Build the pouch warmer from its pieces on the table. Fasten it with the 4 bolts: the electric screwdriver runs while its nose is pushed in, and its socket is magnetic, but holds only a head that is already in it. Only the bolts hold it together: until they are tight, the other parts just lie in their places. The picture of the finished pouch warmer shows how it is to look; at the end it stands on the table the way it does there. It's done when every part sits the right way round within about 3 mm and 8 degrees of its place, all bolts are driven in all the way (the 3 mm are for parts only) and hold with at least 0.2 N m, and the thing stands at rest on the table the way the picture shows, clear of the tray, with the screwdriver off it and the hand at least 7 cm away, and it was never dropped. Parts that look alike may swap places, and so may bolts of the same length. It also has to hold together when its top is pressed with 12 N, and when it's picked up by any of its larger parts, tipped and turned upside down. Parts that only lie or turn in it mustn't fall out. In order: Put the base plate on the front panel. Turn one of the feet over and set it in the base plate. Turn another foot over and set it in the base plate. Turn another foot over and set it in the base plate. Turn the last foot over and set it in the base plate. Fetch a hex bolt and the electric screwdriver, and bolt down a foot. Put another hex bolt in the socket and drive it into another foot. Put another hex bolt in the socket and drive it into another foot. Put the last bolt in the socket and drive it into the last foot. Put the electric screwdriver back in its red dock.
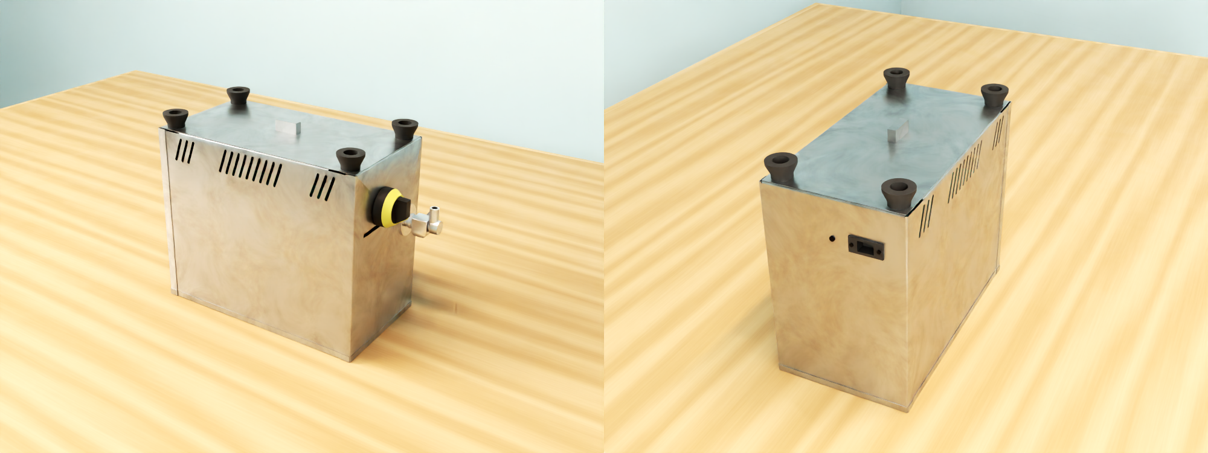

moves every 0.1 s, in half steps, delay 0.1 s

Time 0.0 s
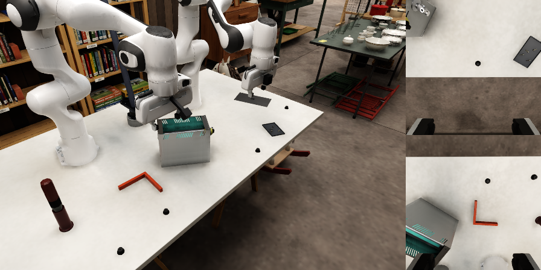C536 R470625435500600500431500428080e366551492 L556636514500600500569500572080e491553609

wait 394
L501500502
L501504512501500502500
L503508527
L510512547503502505500
L515516565506502506500
L518522584507502507500
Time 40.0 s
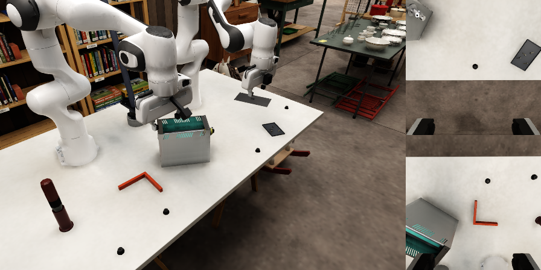C536 R470625435500600501431500428080e367551492 L557638519498600501569500572080e490552612

L519522593507502507500
L520522598508502509500
L519522596510502508500
L517522597510502508500
L517522597508502509500
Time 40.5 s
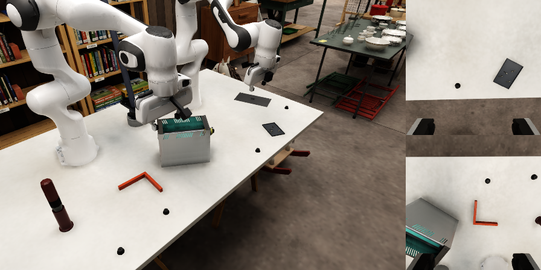C536 R470625435500600501431500428080e366551492 L562643543492599508571500570080e487551619

L520522598508502509500
L523524598510500508500
L523524598510500508500
L521524599510502508500
L520524598510502508500
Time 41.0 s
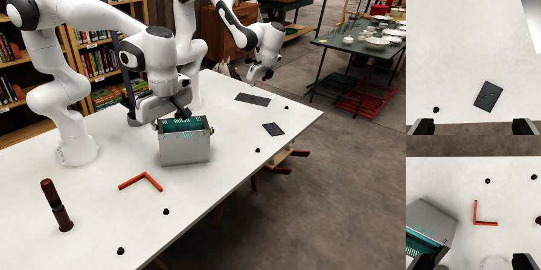C536 R470625435500600501431500428080e366551492 L567650569484597516572500569080e486550624

L522524596510502508500
L522524596510502508500
L520524598510502508500
L520522598510502508500
L520522598510502508500
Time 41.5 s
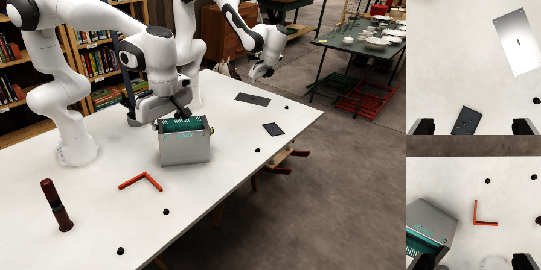C536 R470625435500600501431500428080e366551492 L573656594478594524574500568080e488550626

L519522596510502508500
L517524597510502508500
L519524596509502506500
L519526596509502506500
L519522589509502506500
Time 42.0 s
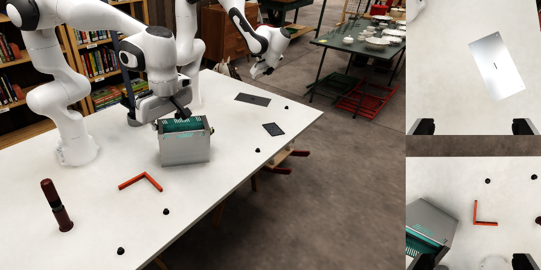C536 R470625435500600500431500428080e366551492 L578662620471590532575501566080e494551627

L518520580509502506500
L514514560
L510512544504500502500
L506506523
L503502508503500501500
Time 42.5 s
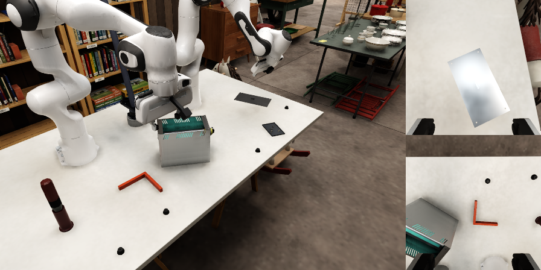C536 R470625435500600500431500428080e366551492 L582667639467587537576501565080e500553627

hold
hold
hold
hold
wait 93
R499508498500504500500 L498510501500498500500
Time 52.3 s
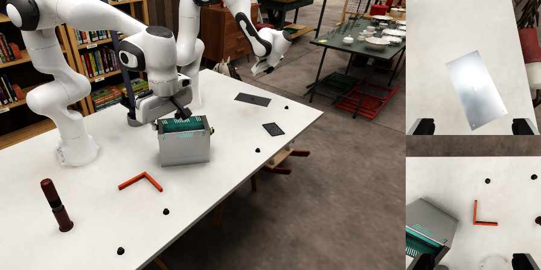C536 R470625435500600500431500428080e367551492 L582667640467586538576500565080e501553626

R497524495500512500460 L496524505500492500460
R496546491500522500460 L492546510499484498460
R497566485500532500460 L490566514499478498460
R496584483500540500465 L487584516497472499460
R495596482500544500500 L483598518496468498468
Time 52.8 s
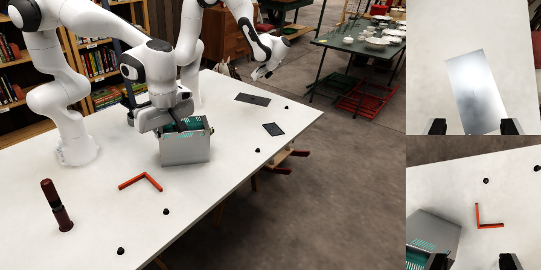C536 R469636432500600501418500442046e368551490 L580678642463587533567500575049e506555625

R493600483499546498500 L486596519498468497500
R492604481500548500500 L490588517498470497500
R491604480500548500500 L496568512498476497500
R493606476499548498500 L496550508499482498500
R493606476499548498500 L499528503501490497500
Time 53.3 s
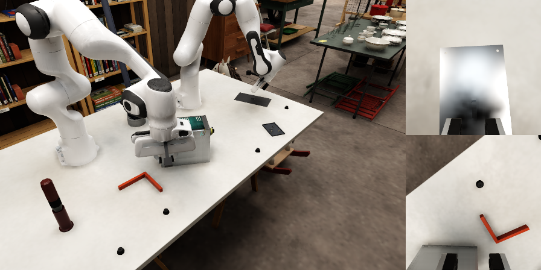C536 R467662428499600501402499482032e377555483 L578700646457588521545501589024e523564621

R494606480500548500500
R495604482500546500500
R495604479499546498500
R495598479499544498500
R495592482500542500500
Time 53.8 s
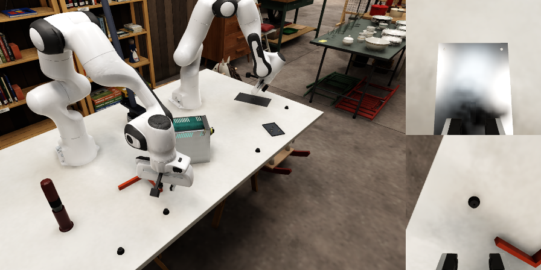C536 R466690422500600501404500526032e390563473 L577702646457588520542500591024e525565621

R498574487497534499500
R498554489497524499500
R499528496499512498500
R499512498
R500502500500500500500
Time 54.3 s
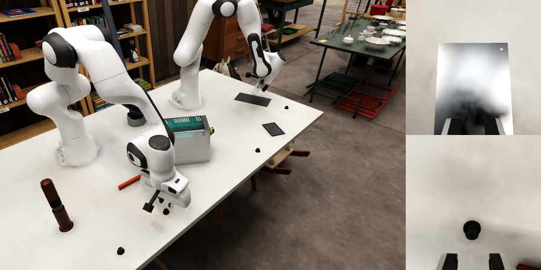C536 R465705419500600500412500548032e400572467 L577702646457588520542500591024e525565621

R500500500
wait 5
L498504501
L498510501
L498520501
L500526500
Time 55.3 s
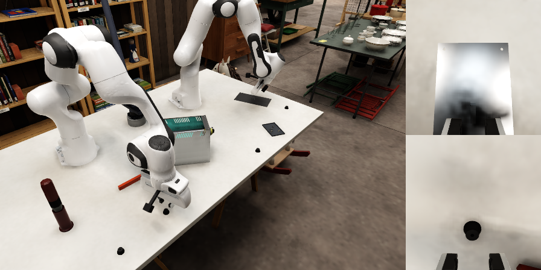C536 R465705419500600500412499548032e400572467 L577703646457588520542500591024e526566621

L500528500
L501526502
L503524501
L500520500
L501514497
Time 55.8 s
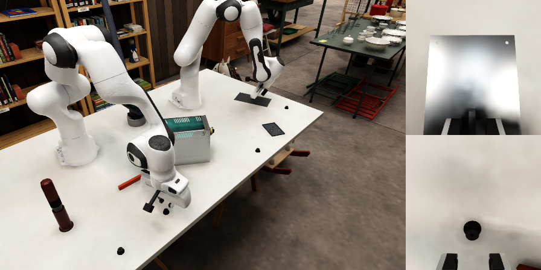C536 R465705419500600500412499548032e400572467 L577710646457588520542500591024e530570620

L500508500
L500504500
hold
L500500500500500500476
hold
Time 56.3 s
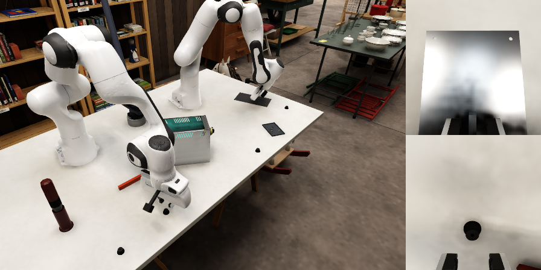C536 R465705419500600500412499548032e400572467 L577712646457588520542500591024e532571619

hold
hold
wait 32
R499504498
R498508497
R498514494
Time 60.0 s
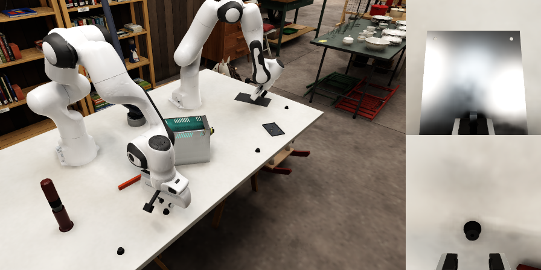C536 R465705419500600500412500548032e400572467 L577712646457588520542500591007e532571619

R498516494
R498520494
R498520494
R498518497
R499514498
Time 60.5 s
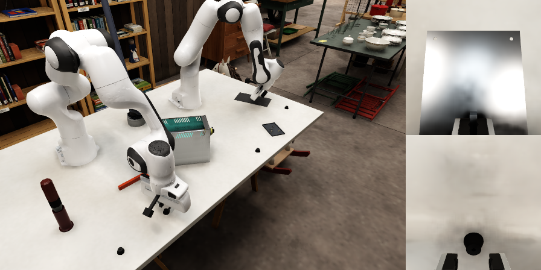C536 R465709417500600501412499548032e402575465 L577712646457588520542500591007e532571619

R500510500
R500508500
hold
hold
R500500500500500500497
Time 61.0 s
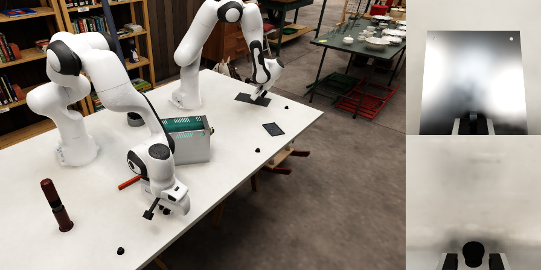C536 R465712417500600501412499548032e403576464 L577712646457588520542500591007e532571619

hold
R500500500500500500497
hold
R500500500500500500497
hold
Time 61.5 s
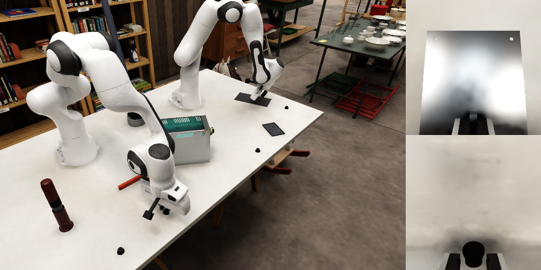C536 R465712417500600500412499548027e403576464 L577712646457588520542500591007e532571619

R500500500500500500497
hold
R500500500500500500497
hold
R500500500500500500497
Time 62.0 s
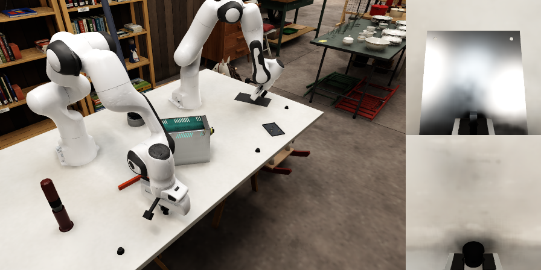C536 R465712417500600501412499548018e403576464 L577712646457588520542500591007e532571619

hold
hold
R500500500500500500497
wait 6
L501494497
L501486497
L504474492
L507466486498498501500
L513456469500496500500
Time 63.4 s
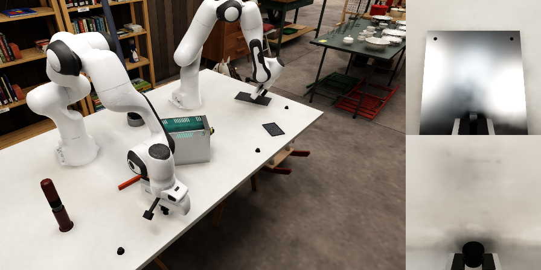C536 R465712417500600501412499548018e403576464 L578710645457588520542500591007e530569620

L514452452500492500500
L513448431500492500500
L506450419498492501500
L494450410500492500500
L482454409501490502500
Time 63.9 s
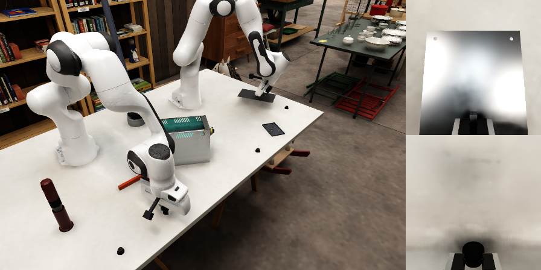C536 R465712417500600501412499548018e403576464 L580697631457588517537500593007e522564618

L473454407498490501500
L466454410498492501500
L461452413498492501500
L455454415499490503500
L454458418498490501500
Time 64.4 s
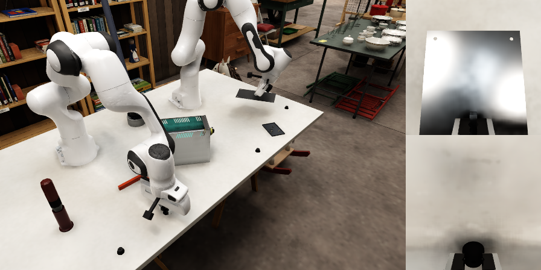C536 R465712417500600501412499548018e403576464 L573685607455588514529500596007e510557617

L452462414498490501500
L448466417500492500500
L448466417500492500500
L448468419498490501500
L446468420499490503500
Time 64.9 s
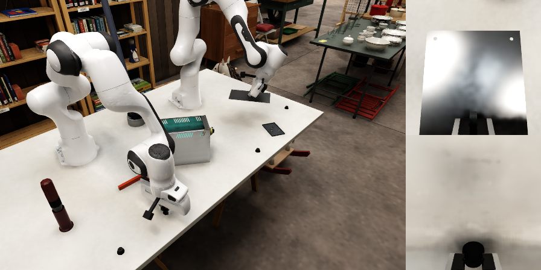C536 R465712417500600501412499548018e403576464 L560675585455589510520499598007e499553618

L443470420498492501500
L442472418498492501500
L441472417498490501500
L438472416498490501500
L438474419498490501500
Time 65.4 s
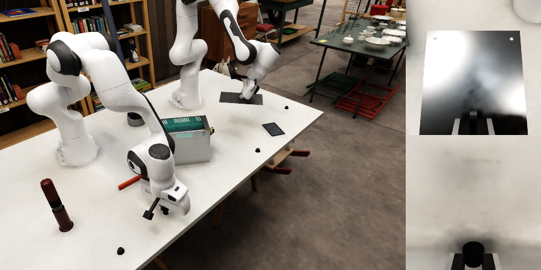C536 R465712417500600501412499548018e403576464 L545667564453588506512499599007e491551619

L437476422498490501500
L436476423498492501500
L433474422500492500500
L430474424500490500500
L428474426498490501500
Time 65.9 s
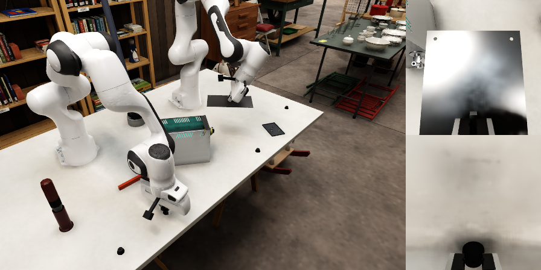C536 R465712417500600501412499548018e403576464 L528661543453588502503499600007e485550619

L428478426498490501500
L425482428498492501500
L421486433498492501500
L419490437497490499500
L416494441497490499500
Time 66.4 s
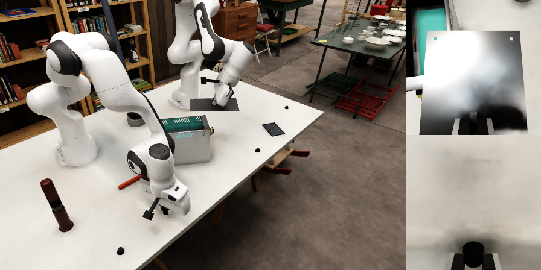C536 R465712417500600501412499548018e403576464 L508655525453588498495499600007e482550617

L413498446498490501500
L411506454498490501500
L413512464500492500500
L419520480500492500500
L431524494498492501500
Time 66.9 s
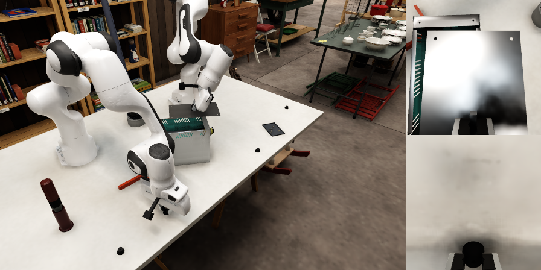C536 R465712417500600501412499548018e403576464 L485656512453588494486499599007e479551614

L447522504
L468516507499496498500
L486508505
L499502503500500500500
L503500501
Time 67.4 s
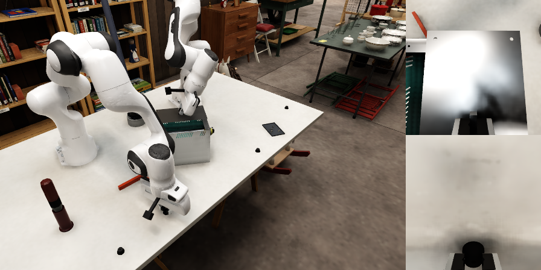C536 R465712417500600501412499548018e403576464 L473661512454589492481500598007e476551614

hold
L500500500
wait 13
L501500497
L502502492
L503504483
